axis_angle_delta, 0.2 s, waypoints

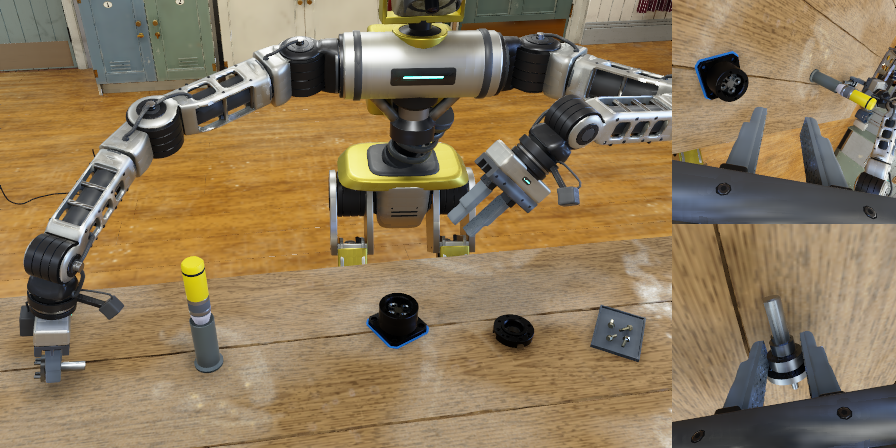R 485 -620 800, 6 -23 -97, 96 27 0, 30. L 413 26 1010, 12 -69 -72, 20 -69 70, 32. Base. Camera 1177 -194 1535, -82 3 -57, 3 100 0

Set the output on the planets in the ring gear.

right position: 0.4 1.9 2.7; rotation: 0.84 0.50 0.20 2.6; gripper: 0.1
left position: -0.5 -2.1 -0.9; rotation: -0.09 0.21 0.97 13.5
